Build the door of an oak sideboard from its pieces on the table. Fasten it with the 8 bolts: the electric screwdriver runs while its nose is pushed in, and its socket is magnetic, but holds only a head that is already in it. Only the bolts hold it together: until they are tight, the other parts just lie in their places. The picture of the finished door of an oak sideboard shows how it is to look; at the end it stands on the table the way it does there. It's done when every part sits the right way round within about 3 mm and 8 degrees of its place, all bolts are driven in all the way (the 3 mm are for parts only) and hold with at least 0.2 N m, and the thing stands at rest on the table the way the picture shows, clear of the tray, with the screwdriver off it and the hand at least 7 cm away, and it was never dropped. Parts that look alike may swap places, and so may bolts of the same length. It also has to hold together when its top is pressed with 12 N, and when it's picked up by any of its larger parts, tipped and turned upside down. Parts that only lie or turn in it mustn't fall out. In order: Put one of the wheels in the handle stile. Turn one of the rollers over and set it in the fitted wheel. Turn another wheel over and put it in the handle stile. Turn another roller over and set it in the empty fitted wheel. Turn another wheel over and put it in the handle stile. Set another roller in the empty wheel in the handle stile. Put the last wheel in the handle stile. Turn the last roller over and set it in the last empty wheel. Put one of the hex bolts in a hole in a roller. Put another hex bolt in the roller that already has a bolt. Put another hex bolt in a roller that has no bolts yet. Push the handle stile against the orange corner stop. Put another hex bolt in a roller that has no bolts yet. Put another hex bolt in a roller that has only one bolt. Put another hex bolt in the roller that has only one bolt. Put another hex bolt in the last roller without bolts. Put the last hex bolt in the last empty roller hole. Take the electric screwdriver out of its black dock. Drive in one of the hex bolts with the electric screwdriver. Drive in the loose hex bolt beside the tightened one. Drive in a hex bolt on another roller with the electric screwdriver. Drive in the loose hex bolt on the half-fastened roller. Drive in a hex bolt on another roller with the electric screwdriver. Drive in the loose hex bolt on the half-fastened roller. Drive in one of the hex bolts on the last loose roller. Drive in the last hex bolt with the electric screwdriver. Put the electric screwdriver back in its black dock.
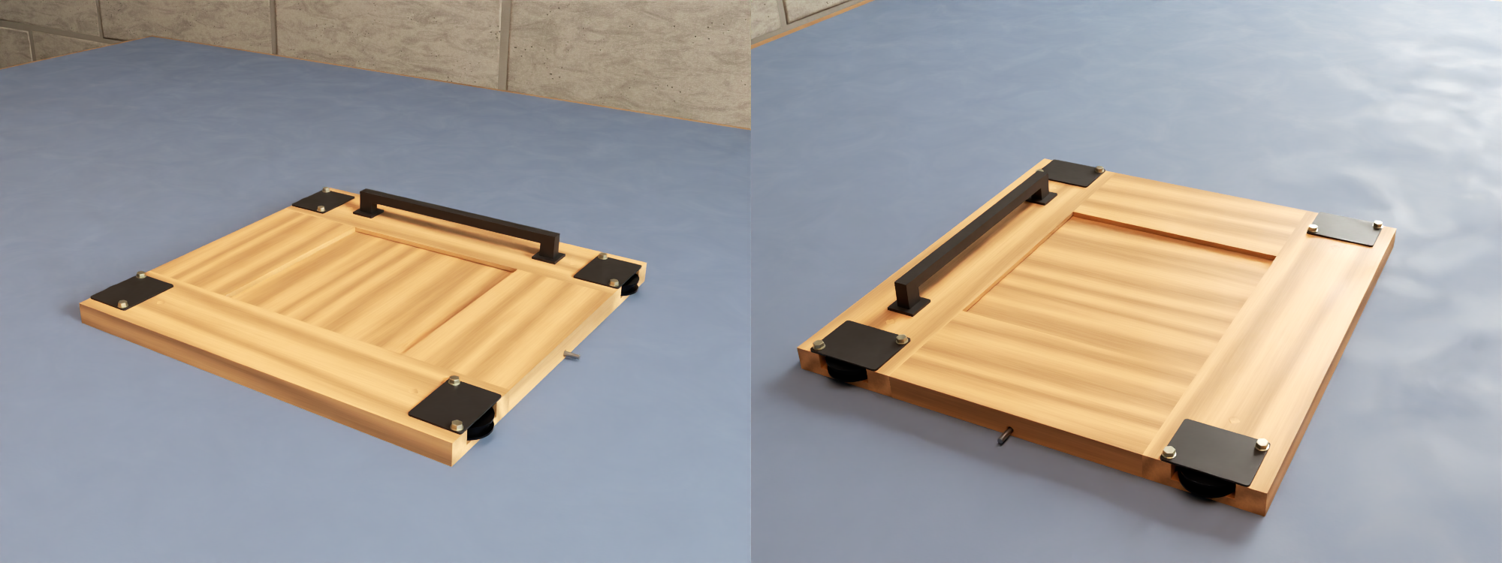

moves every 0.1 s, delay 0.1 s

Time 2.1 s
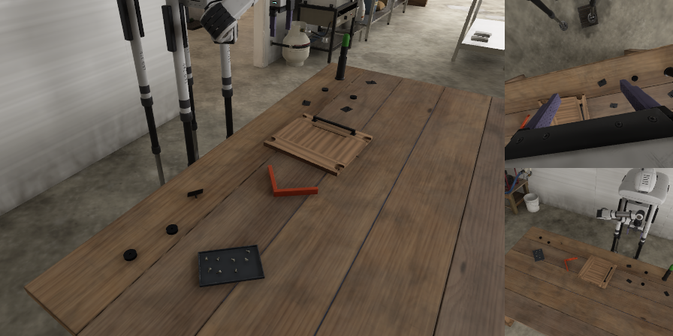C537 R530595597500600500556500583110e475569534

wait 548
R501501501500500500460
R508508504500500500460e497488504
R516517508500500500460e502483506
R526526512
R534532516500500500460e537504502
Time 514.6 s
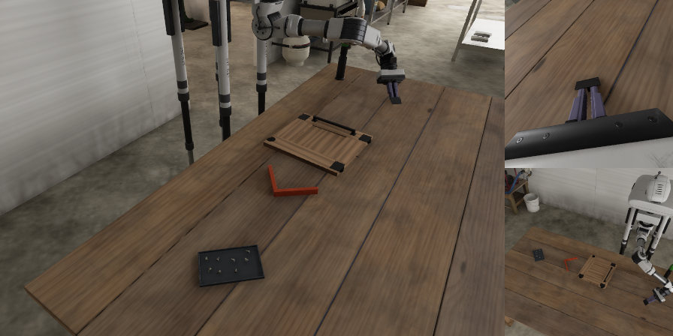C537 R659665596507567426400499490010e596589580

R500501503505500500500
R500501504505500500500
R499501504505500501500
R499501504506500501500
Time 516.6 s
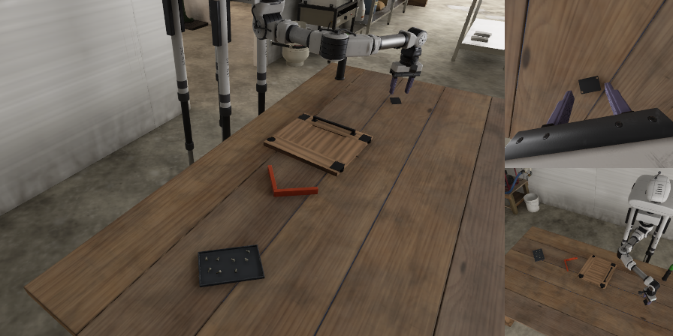C537 R660654589499599511400500490058e573597555

R501495492515500502500
R501496494512500501500
R501497496508500501500
R500498497505500501500
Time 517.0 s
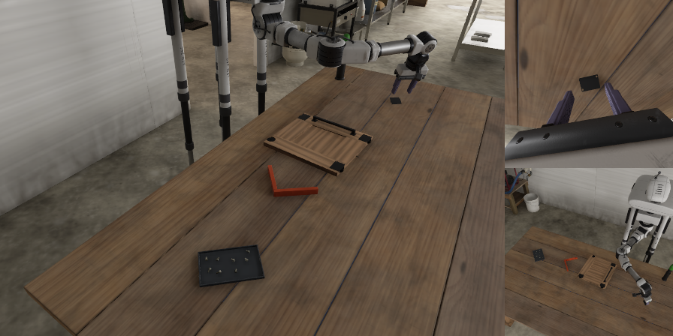C537 R660652586497595531401500490058e572601554

hold
R500500500501500500500
hold
hold
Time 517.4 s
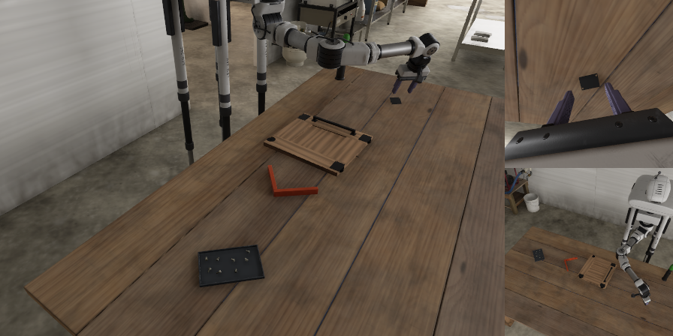C537 R660652585496594534401500490058e572601554

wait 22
R500501501501500500500
R500507504504500500500
R500514508508500501500
R499519511511500501500
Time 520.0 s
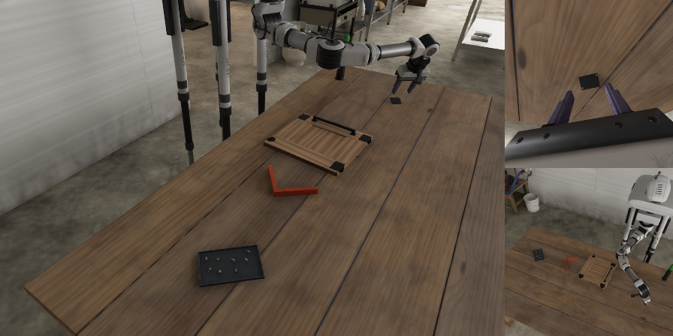C537 R660654586496593537401500490058e572604554

R499520512512500501500
R499519511510500501500
R499516510508499501500
R499511508
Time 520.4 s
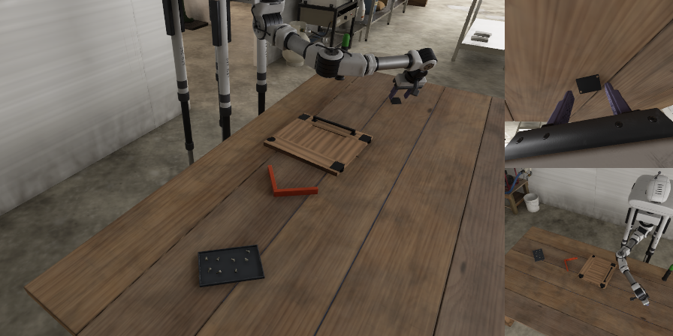C537 R660661591495586551401500490058e572612556

R500508505
R500504503
hold
hold
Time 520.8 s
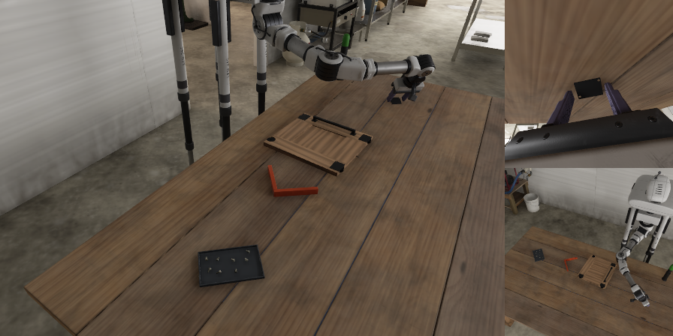C537 R659664593494585553401500489058e573613556

R500500500500500500493
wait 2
R500500500500500500504
R500500500500501500504
R500500500500500500504
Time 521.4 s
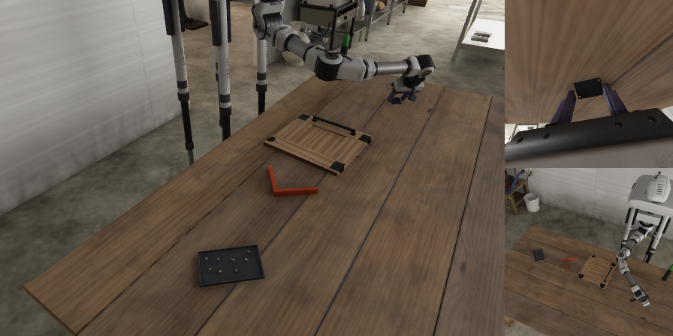C537 R659664593494585553401500489051e572613556

R500500500500500500500
hold
R500500500500500500504
hold
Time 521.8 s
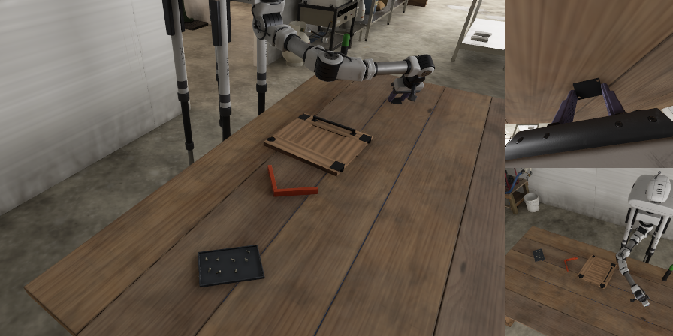C537 R659664593494585553401500489046e572613556

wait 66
R500499500
R500492500
R499484499
R490480494499499500500
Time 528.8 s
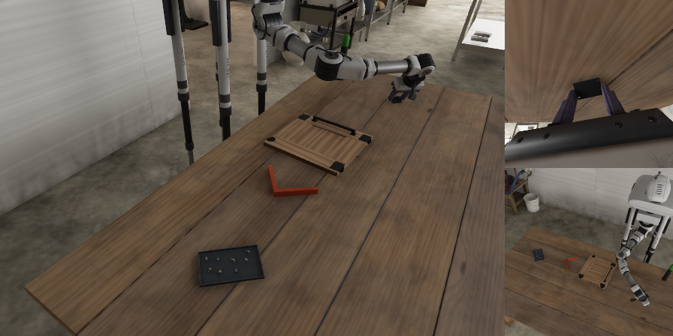C537 R659661593494585553401500489046e572612556

R478481489498497500500
R465485481496495500500
R457488476495493499500
R452489472495492499500
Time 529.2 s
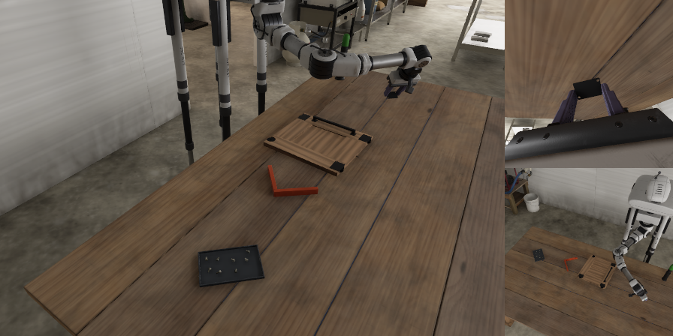C537 R647655586492588548401501483046e561608548

R451490471495492500500e459496480
R451491471495492500500
R451492472495492499500
R451494472495492499500
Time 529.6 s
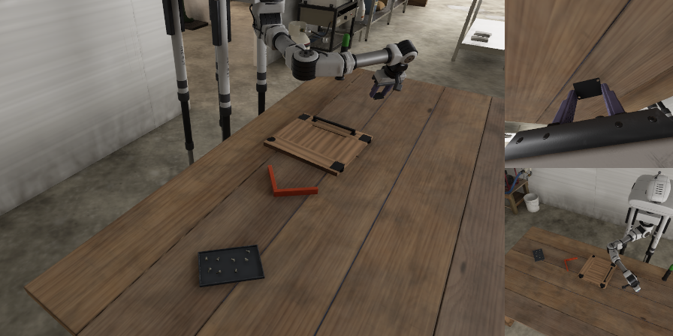C537 R627651575489591540404501472046e544606540

R451495472495492499500
R451496472495491499500e453483490
R450496472495491499500
R450497473495492499500
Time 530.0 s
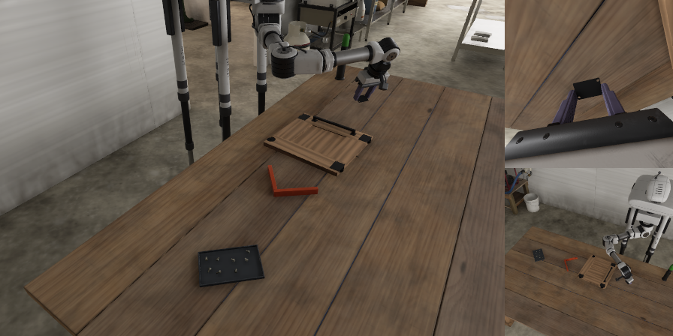C537 R606649563487594532408500461046e524601536

R451498473495492498500
R451498473495492498500e450485502
R451498472495492498500e449475505
R451498472495493498500
